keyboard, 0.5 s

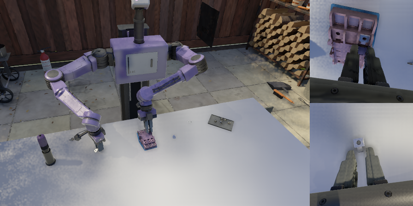R -257 941 787, 6 100 5, -65 0 76, 19. L 5 906 891, 13 93 -35, 93 1 37, 14. Base. Camera 958, 3 62 78, 100 -4 0

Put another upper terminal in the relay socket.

R> r2 x19 L> r2
